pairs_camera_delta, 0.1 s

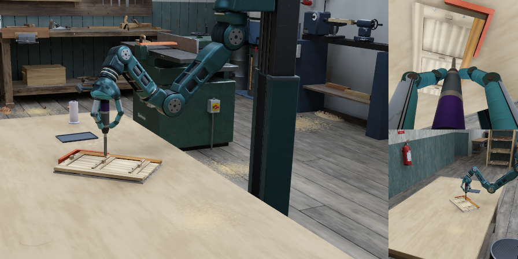R -304 -17 1782, -5 97 22, 53 -16 83, 23, tips 0 -20 151, 16 9 150, -17 10 150. Base. Camera 593, 3 -97 -26

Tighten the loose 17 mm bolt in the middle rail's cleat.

position x=+0 y=+8 z=+2 rotation rx=+0.2 ry=+0.1 rz=-0.3 grip=-15 thumb thumb_x=+0 thumb_y=+23 thumb_z=-13 index index_x=-21 index_y=-15 index_z=-15 middle middle_x=+18 middle_y=-25 middle_z=-16 | base forward=+0 left=+0 turn_left=+0.0
